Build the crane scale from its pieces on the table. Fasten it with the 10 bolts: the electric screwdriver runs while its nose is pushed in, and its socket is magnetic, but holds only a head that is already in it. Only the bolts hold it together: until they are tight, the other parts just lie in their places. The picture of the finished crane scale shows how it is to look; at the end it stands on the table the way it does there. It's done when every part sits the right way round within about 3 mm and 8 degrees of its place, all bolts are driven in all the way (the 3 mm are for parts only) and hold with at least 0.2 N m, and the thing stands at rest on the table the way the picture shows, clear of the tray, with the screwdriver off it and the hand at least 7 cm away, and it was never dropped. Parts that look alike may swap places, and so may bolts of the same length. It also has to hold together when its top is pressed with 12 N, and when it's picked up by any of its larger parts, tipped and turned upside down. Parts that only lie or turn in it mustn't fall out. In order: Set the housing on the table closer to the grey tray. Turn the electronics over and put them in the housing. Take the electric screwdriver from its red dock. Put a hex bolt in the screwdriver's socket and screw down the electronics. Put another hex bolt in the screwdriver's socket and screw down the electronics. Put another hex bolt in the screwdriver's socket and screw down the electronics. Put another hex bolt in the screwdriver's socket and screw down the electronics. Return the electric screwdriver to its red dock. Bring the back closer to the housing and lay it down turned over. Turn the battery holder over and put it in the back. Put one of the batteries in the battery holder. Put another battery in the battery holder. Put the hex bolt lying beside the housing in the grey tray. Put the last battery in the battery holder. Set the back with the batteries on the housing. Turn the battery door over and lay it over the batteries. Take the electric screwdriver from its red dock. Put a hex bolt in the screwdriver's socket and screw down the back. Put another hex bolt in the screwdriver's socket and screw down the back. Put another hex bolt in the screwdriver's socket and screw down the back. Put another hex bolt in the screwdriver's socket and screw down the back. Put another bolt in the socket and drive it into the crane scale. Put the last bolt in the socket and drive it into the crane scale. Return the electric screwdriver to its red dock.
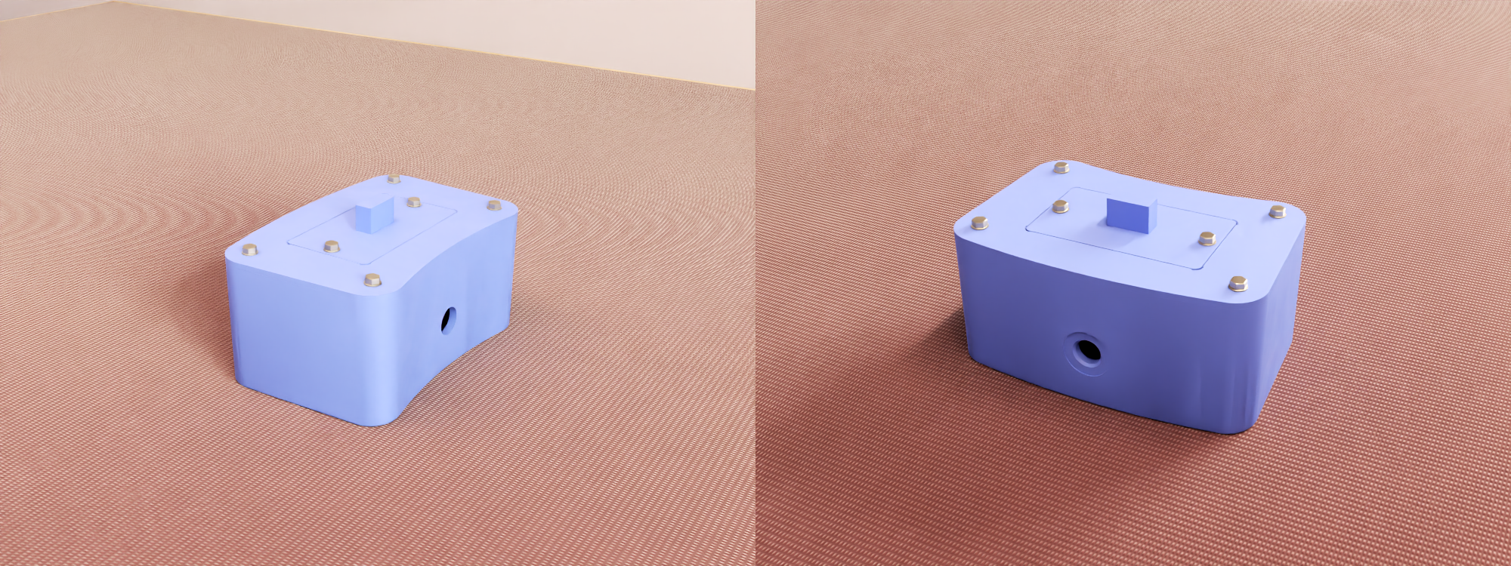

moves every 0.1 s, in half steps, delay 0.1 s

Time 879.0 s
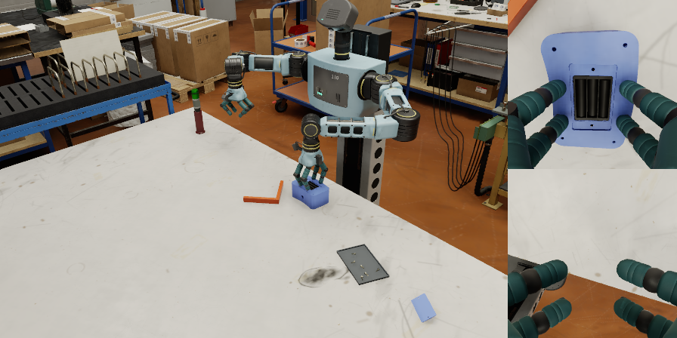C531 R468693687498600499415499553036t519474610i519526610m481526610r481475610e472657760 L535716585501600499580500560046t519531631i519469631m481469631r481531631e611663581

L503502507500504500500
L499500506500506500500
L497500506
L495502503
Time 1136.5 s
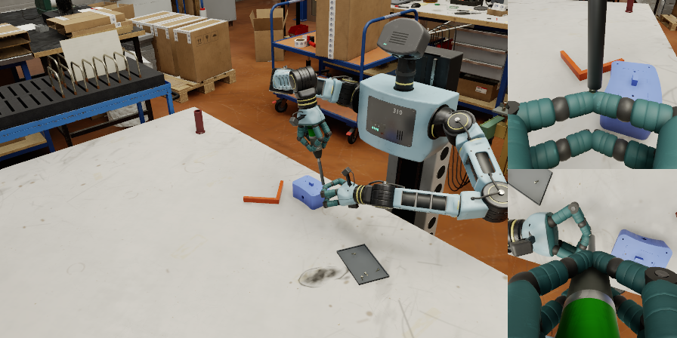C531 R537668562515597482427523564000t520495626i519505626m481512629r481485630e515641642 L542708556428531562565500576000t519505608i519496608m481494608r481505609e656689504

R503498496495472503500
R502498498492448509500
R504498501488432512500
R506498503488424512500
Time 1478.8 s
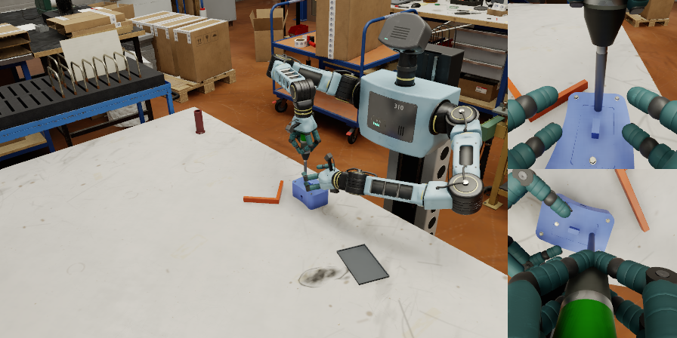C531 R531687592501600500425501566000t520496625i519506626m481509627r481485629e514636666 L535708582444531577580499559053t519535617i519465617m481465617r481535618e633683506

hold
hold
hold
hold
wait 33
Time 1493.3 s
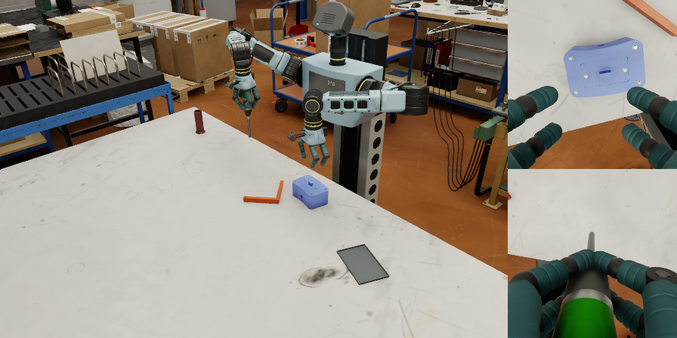C531 R478669658501600502424500565000t520496625i519506626m481509627r481485629e473623729 L534693583502600501467500594053t519535617i519465617m481465617r481535618e612637571

B494425501
B494426501
B494427500
B494429500
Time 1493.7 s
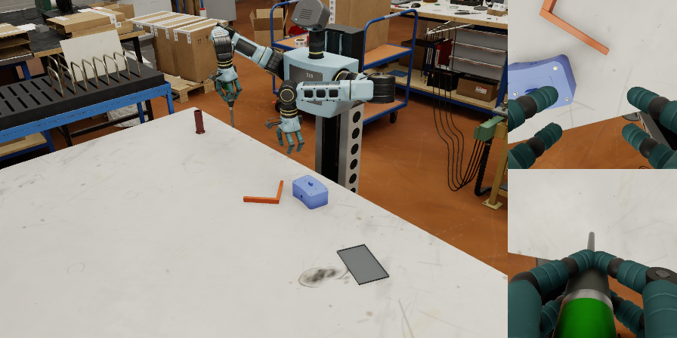C531 R460669684501600501424500565000t520496625i519506626m481509627r481485629e454623755 L516693609502600501466500594053t519535617i519465617m481465617r481535618e594637597

B495431501
B495434501
B495437501
B495441501
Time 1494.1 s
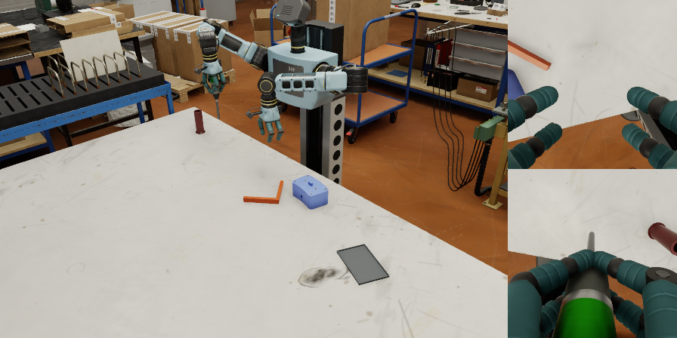C531 R445669705501600501424500565000t520496625i519506626m481509627r481485629e437623779 L501693630502600501466500594053t519535617i519465617m481465617r481535618e577637622

B496445501
B496450500
B496455500
B496460500
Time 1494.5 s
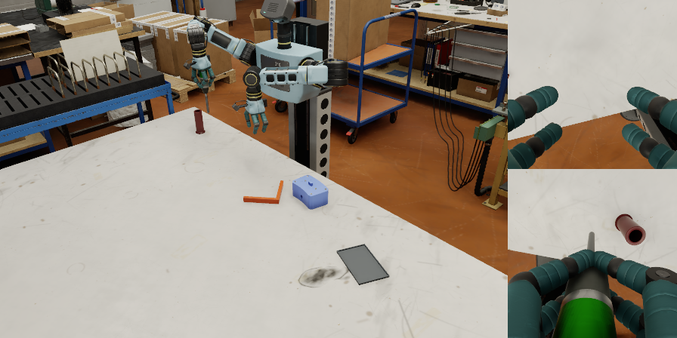C531 R430669727501600501424500565000t520496625i519506626m481509627r481485629e424623798 L486693652502600501466500594053t519535617i519465617m481465617r481535618e564637641

B497465500
B498471500
B498477501
B499484501
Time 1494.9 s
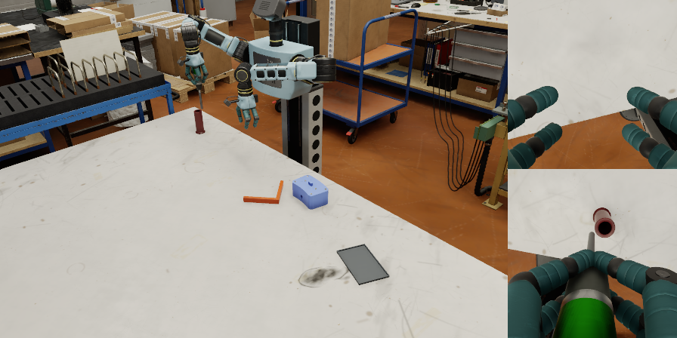C531 R422669738501600501424500565000t520496625i519506626m481509627r481485629e415623811 L478693663502600500466500594053t519535617i519465617m481465617r481535618e555637654

B499490500
hold
hold
hold
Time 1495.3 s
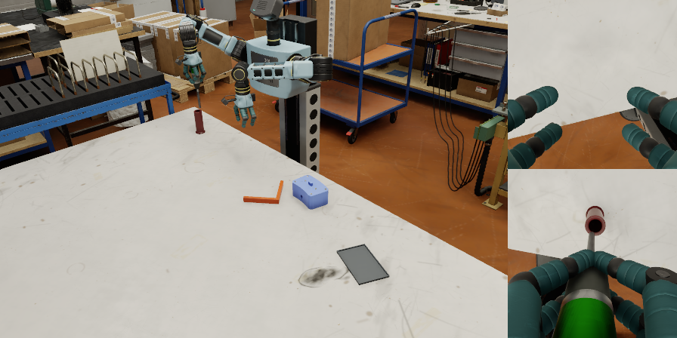C531 R420669741501600501424500565000t520496625i519506626m481509627r481485629e412623815 L476693666502600501466500594053t519535617i519465617m481465617r481535618e552637658

hold
hold
hold
hold
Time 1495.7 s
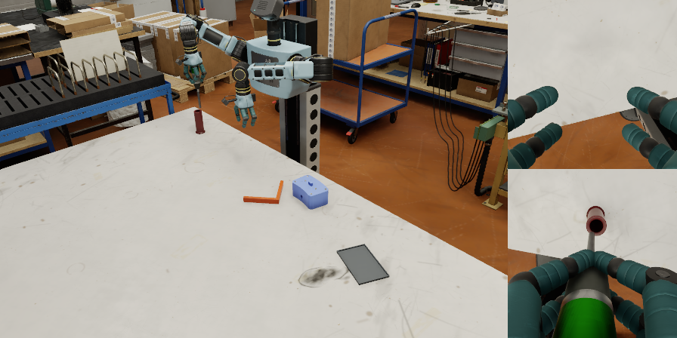C531 R420669741501600502424500565000t520496625i519506626m481509627r481485629e412623815 L476693666502600501466500594053t519535617i519465617m481465617r481535618e553637658

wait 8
R498492498
R494480491
R487464481
R481446474
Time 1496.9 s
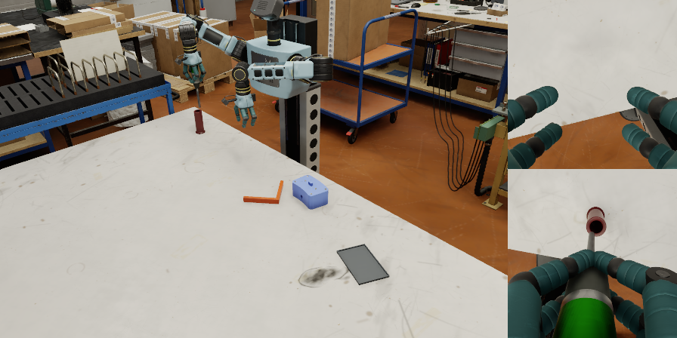C531 R419667740501600502424500565000t520496625i519506626m481509627r481485629e412623814 L476693666502600501466500594053t519535617i519465617m481465617r481535618e553637658

R479440471498500502500
R481442472
R488456477
R494472487
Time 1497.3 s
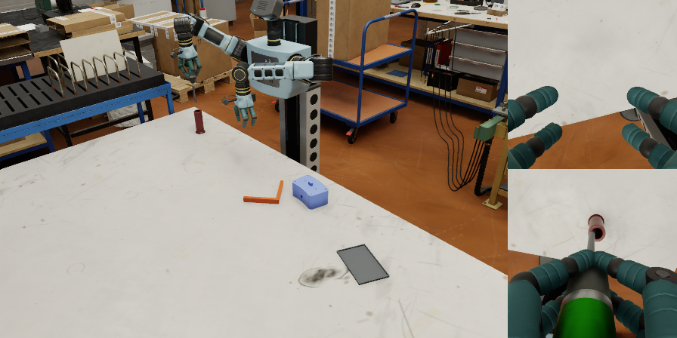C531 R416659735501600501424500565000t520496625i519506626m481509627r481485629e414620809 L476693666502600501466500594053t519535617i519465617m481465617r481535618e553637658

hold
hold
hold
hold
R502498502
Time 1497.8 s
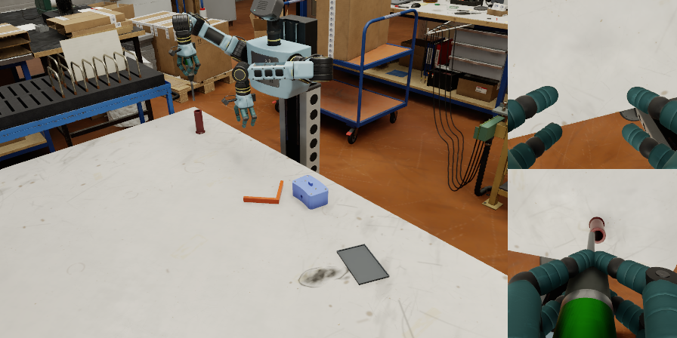C531 R415656734501600501424500565000t520496625i519506626m481509627r481485629e415619807 L476693666502600501466500594053t519535617i519465617m481465617r481535618e553637658

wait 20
R501502504
R502514511
R503528517
R503544525
R504552529500500498500e486518532
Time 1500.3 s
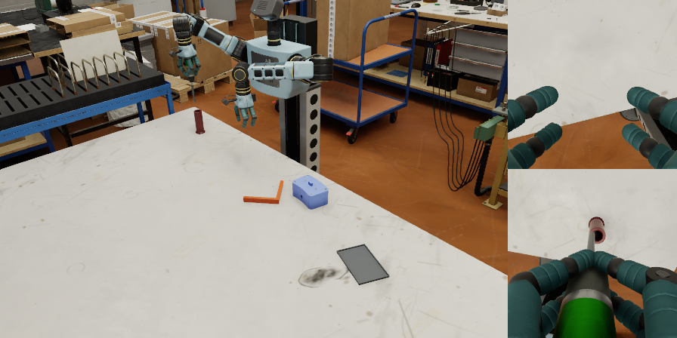C531 R415659734500600501424500565000t520496625i519506626m481509627r481485629e414620808 L476693666502600501466500594053t519535617i519465617m481465617r481535618e553637658

R506554530
R507546526
R507528518
hold
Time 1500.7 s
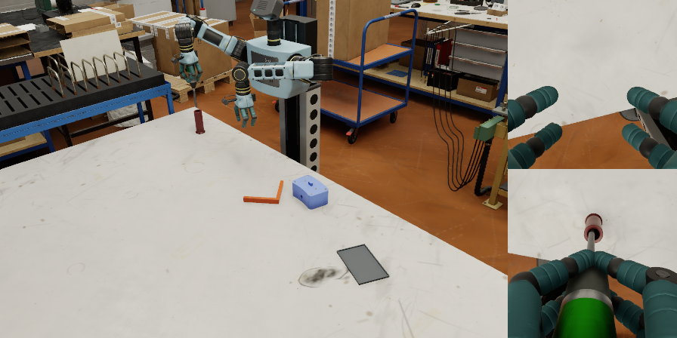C531 R416667739501600501424500565000t520496625i519506626m481508627r481485629e412623813 L476693666502600501466500594053t519535617i519465617m481465617r481535618e553637658

hold
hold
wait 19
R502498502
R501504504
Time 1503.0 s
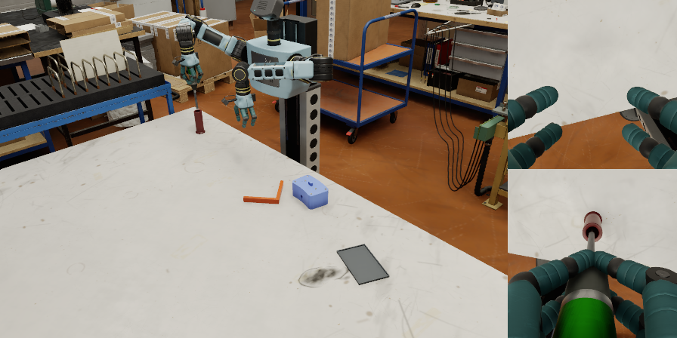C531 R416669740501600501424500565000t520496625i519506626m481508627r481485629e412624814 L476693666502600501466500594053t519535617i519465617m481465617r481535618e553637658

R501512504
R501524504
R499536504
R499546504
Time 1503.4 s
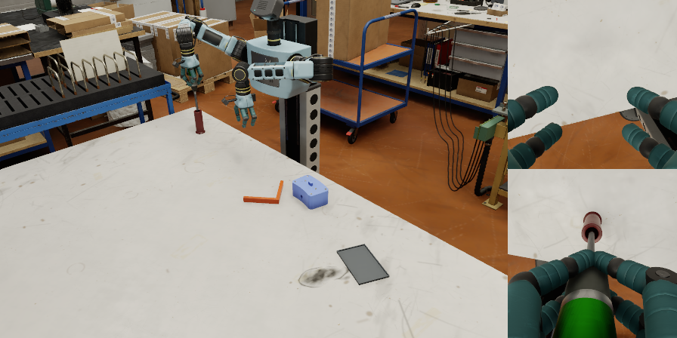C531 R416672740501600501424500565000t520496625i519506626m481508627r481485629e411625814 L476693666502600501466500594053t519535617i519465617m481465617r481535618e553637658

R499554504
R501560504e491516504
R503562505
R503562505
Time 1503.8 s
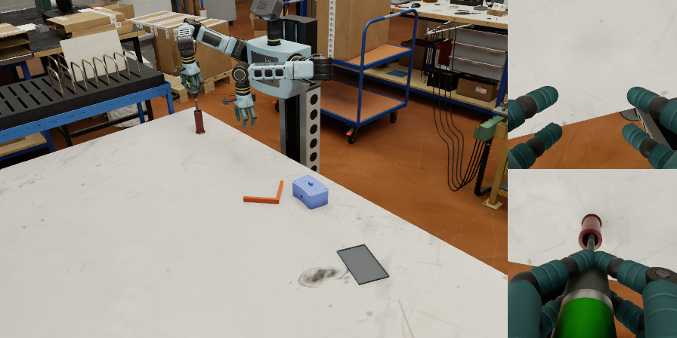C531 R416680740501600501424500565000t520496625i519506626m481508627r481485629e409628815 L476693666502600501466500594053t519535617i519465617m481465617r481535618e553637658

R502560502
R502556502
R500554502
R502540502
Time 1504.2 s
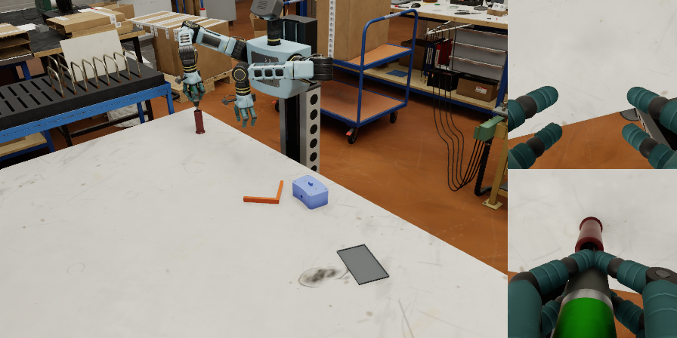C531 R416691740501600501424500565000t520496625i519506626m481508627r481485629e408631815 L476693666502600501466500594053t519535617i519465617m481465617r481535618e553637658

R502524502
hold
hold
hold
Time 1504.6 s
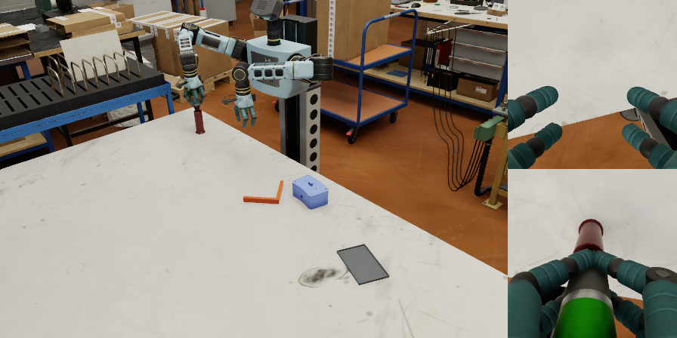C531 R416696740501600501424500565000t520496625i519506626m481508627r481485629e407633815 L476693666502600501466500594053t519535617i519465617m481465617r481535618e553637658

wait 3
R502502500
R504504501
R504508501
R504508501
R502508500
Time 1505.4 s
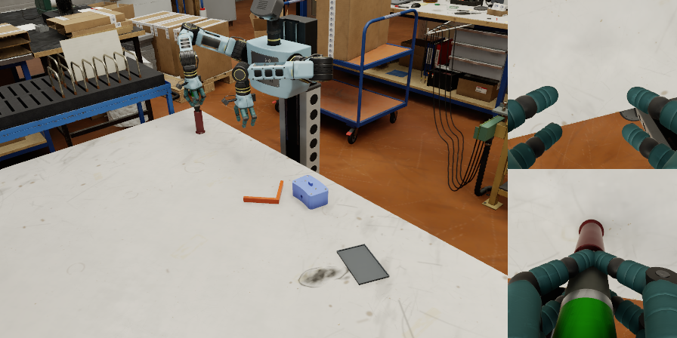C531 R416697740501600501424500565000t520496625i519506626m481508627r481485629e407633814 L476693666502600501466500594053t519535617i519465617m481465617r481535618e553637658

R502508500
R502508500
R502508500
R502496502
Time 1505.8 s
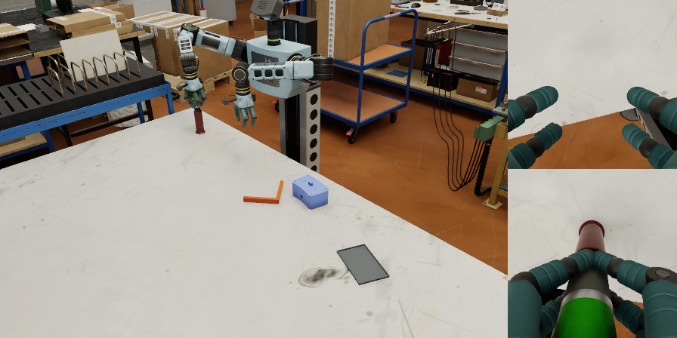C531 R417698740501600501424500565000t520496625i519506626m481508627r481485629e407634814 L476693666502600501466500594053t519535617i519465617m481465617r481535618e553637658

hold
hold
R502496500
hold
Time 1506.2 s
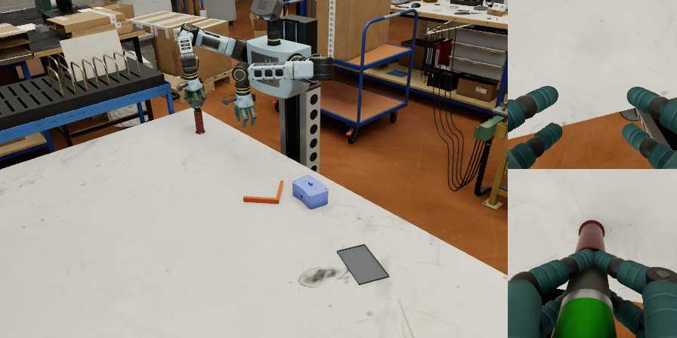C531 R417698740501600501424500565000t520496625i519506626m481508627r481485629e407634814 L476693666502600501466500594053t519535617i519465617m481465617r481535618e553637658

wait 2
Rt499513493i500474482m500471480r500536476
Rt499501499i500487492m500484491r500523488
Rt499481505i500513503m500510502r500497500
Rt499468506i500530505m500528504r500479502
Rt499467505i500534504m500532503r500475501
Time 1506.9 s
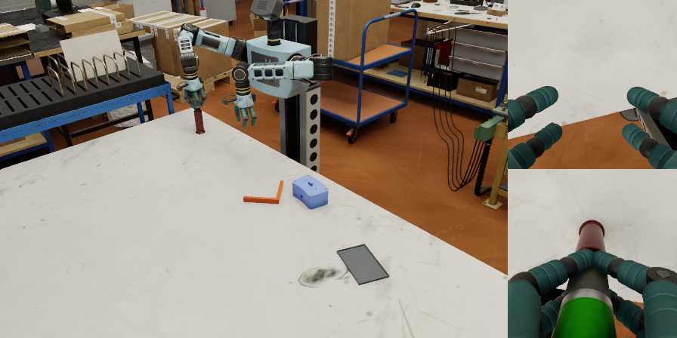C531 R417698740501600501424500565000t521494626i519507626m481509628r481484630e407634814 L476693666502600501466500594053t519535617i519465617m481465617r481535618e553637658

Rt499468502i500528502r500474500
R502500500t498490500i500512500m500511500r500489500
Rt499499500i500503500m500502500r500498500
Rt499504500i500499500
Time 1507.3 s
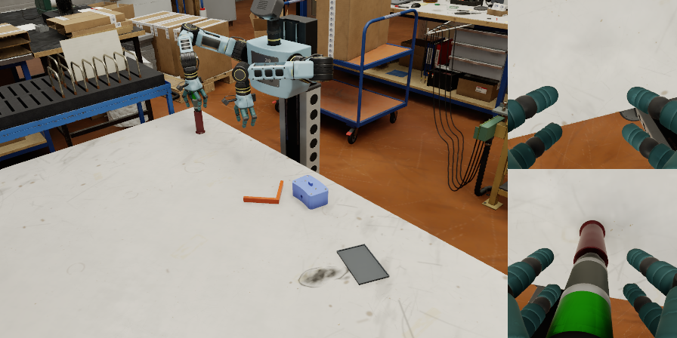C531 R417698740501600501424500565064t520459631i519538631m481538631r481461631e407634814 L476693666502600501466500594053t519535617i519465617m481465617r481535618e553637658

Rt500503500r500502500
hold
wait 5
R502486502
R501468504
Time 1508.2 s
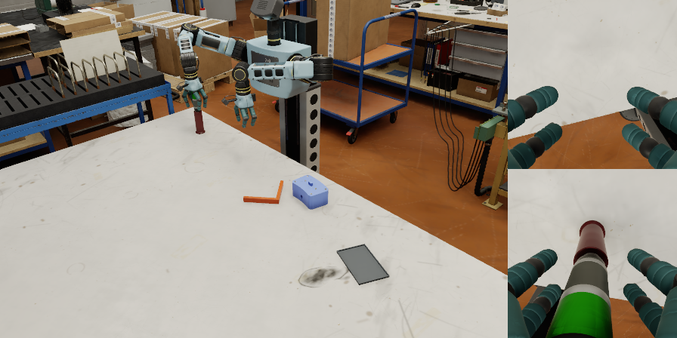C531 R417698740501600501424500565061t519462631i519539631m481538631r481461631e407634814 L476693666502600501466500594053t519535617i519465617m481465617r481535618e553637658

R501444504
R499426504
R500414502
R498408502
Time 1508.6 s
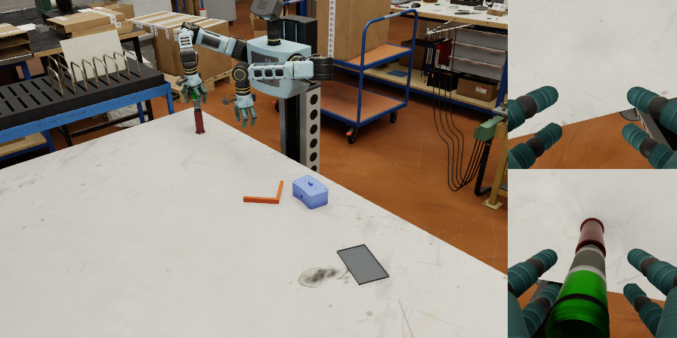C531 R417691740501600501424501565061t519462631i519539631m481538631r481461631e408632815 L476693666502600501466500594053t519535617i519465617m481465617r481535618e553637658

R500408502500500500500
R498410502e517468497
R500418502
R502430502
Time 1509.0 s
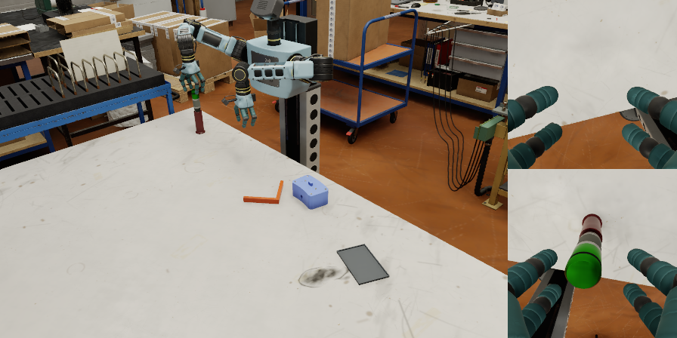C531 R416677740501600500424501565061t519462631i519539631m481538631r481461631e410628815 L476693666502600501466500594053t519535617i519465617m481465617r481535618e553637658

R504450503
hold
R502486502
hold
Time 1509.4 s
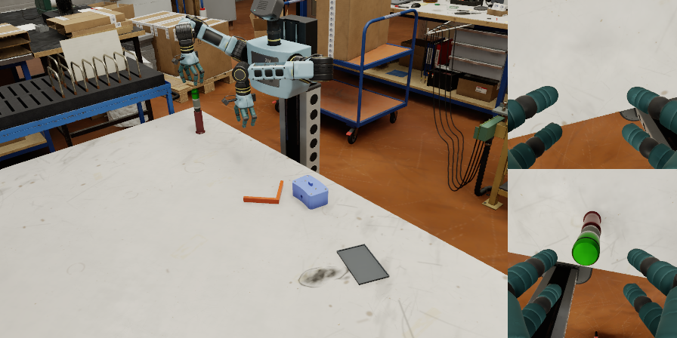C531 R416668740501600500424501565061t519462631i519539631m481538631r481461631e411624815 L476693666502600501466500594053t519535617i519465617m481465617r481535618e553637658

R502498502
hold
hold
hold
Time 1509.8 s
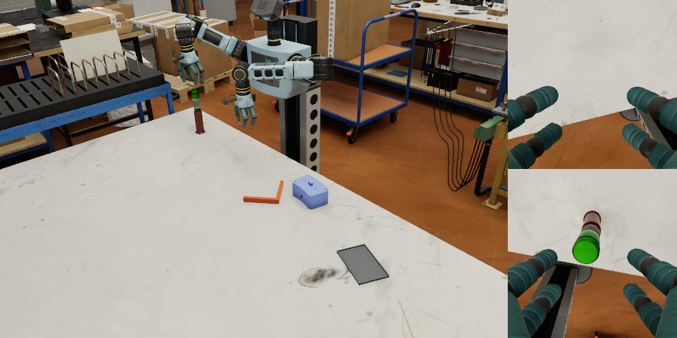C531 R416667740501600501424501565061t519462631i519539631m481538631r481461631e412624815 L476693666502600501466500594053t519535617i519465617m481465617r481535618e553637658

hold
hold
hold
hold
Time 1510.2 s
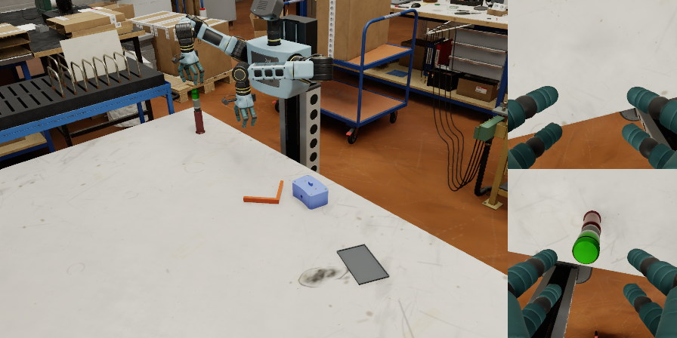C531 R416667740501600501424501565061t519462631i519539631m481538631r481461631e412624815 L476693666502600501466500594053t519535617i519465617m481465617r481535618e553637658

hold
hold
hold
hold
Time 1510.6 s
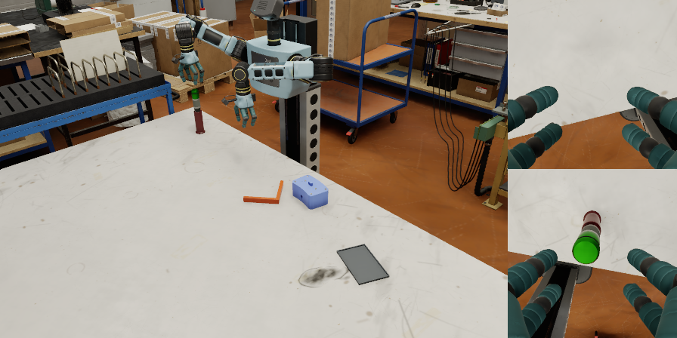C531 R416667740501600501424501565061t519462631i519539631m481538631r481461631e412624815 L476693666502600501466500594053t519535617i519465617m481465617r481535618e553637658

done
